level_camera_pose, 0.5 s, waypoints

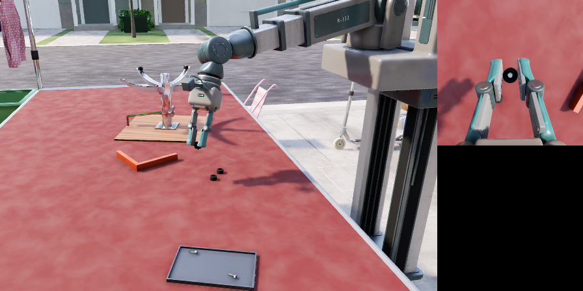R -54 342 916, -19 90 -40, -90 0 43, 18. Base. Camera 456, 0 36 93, 100 0 0
R487586479481590460410500543018 B500500500

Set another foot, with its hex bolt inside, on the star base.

R459565522470590470430500571013
